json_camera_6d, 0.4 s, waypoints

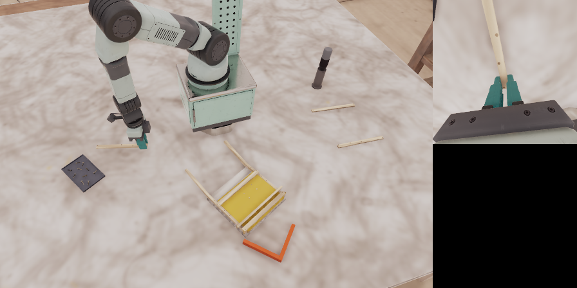R -280 0 1222, 6 63 77, 2 -78 63, 14. Camera 1010, 0 -62 -78
{"arm": {"position": [-0.280, 0.000, 1.222], "rotation": [-0.998, 0.026, 0.059, 0.017, -0.775, 0.632], "gripper": 0.014}}

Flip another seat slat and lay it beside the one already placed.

{"arm": {"position": [-0.277, -0.027, 1.151], "rotation": [-0.863, 0.106, 0.494, 0.255, -0.753, 0.607], "gripper": 0.011}}
